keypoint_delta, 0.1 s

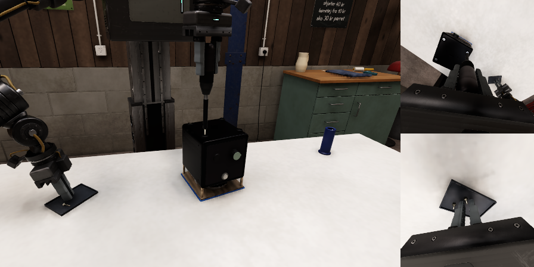R -368 427 531, 24 97 6, -24 0 97, 11. L 18 78 569, 1 100 0, -74 0 -67, 35. Base. Camera 447, 1 40 92, 100 -2 0

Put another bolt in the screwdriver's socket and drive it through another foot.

R500503500497500510502501489 L500502500526500523473500476 B500500500
